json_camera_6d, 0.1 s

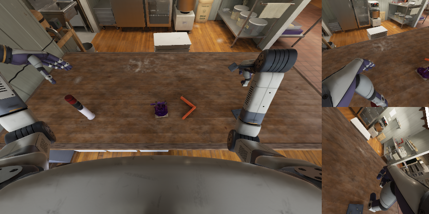R 409 -143 547, 29 47 83, 16 -88 44, 28, tips 16 17 106, 16 76 107, 6 44 74, -10 41 66, -21 39 60. L -446 -152 481, 51 57 65, -3 76 -64, 96, tips 15 12 123, 21 -105 124, 4 -106 125, -12 -107 121, -28 -103 103. Base. Head 0 58. Camera 656, 0 -53 -85
{"right": {"position": [0.409, -0.143, 0.547], "rotation": [-0.944, -0.005, 0.329, 0.159, -0.883, 0.442], "gripper": 0.028, "thumb": [0.016, 0.017, 0.106], "index": [0.016, 0.076, 0.107], "middle": [0.006, 0.044, 0.074], "ring": [-0.010, 0.041, 0.066], "little": [-0.021, 0.039, 0.060]}, "left": {"position": [-0.446, -0.152, 0.481], "rotation": [0.862, -0.308, -0.402, -0.027, 0.765, -0.644], "gripper": 0.096, "thumb": [0.015, 0.012, 0.123], "index": [0.021, -0.105, 0.124], "middle": [0.004, -0.106, 0.125], "ring": [-0.012, -0.107, 0.121], "little": [-0.028, -0.103, 0.103]}, "base": [0.000, 0.000, 0.000], "head": [0.002, 1.013]}

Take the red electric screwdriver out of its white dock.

{"right": {"position": [0.409, -0.143, 0.547], "rotation": [-0.944, -0.004, 0.331, 0.159, -0.883, 0.442], "gripper": 0.028, "thumb": [0.016, 0.017, 0.106], "index": [0.016, 0.077, 0.107], "middle": [0.007, 0.044, 0.074], "ring": [-0.010, 0.041, 0.066], "little": [-0.022, 0.040, 0.059]}, "left": {"position": [-0.461, -0.135, 0.484], "rotation": [0.771, -0.363, -0.524, -0.086, 0.756, -0.650], "gripper": 0.096, "thumb": [0.015, 0.012, 0.123], "index": [0.021, -0.105, 0.125], "middle": [0.004, -0.106, 0.125], "ring": [-0.012, -0.107, 0.121], "little": [-0.028, -0.104, 0.103]}, "base": [0.000, 0.000, 0.000], "head": [0.004, 1.013]}
